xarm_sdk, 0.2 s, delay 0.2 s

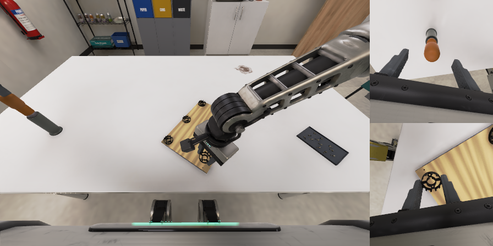R 278 -68 68, 0 9 -100, 79 61 6, 37. L 425 569 228, -1 -1 -100, -39 -92 1, 86. Base. Head 0 52. Camera 115 0 452, 62 0 -79, 0 -100 0
right.set_servo_cartesian([277.7, -68.5, 67.9, 176.7, -4.3, 127.6])
right.set_gripper_position(289)
left.set_servo_cartesian([425.0, 568.8, 227.8, 179.5, 0.4, -23.2])
left.set_gripper_position(667)
base.move(0.0, 0.0, 0.0)
head.move(-0.1, 52.0)

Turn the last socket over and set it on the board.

right.set_servo_cartesian([271.1, -72.1, 46.6, 180.0, -0.1, 144.0])
right.set_gripper_position(211)
left.set_servo_cartesian([425.2, 568.4, 228.2, 179.6, 0.3, -23.2])
base.move(-0.2, 0.0, 0.0)
head.move(0.0, 51.9)
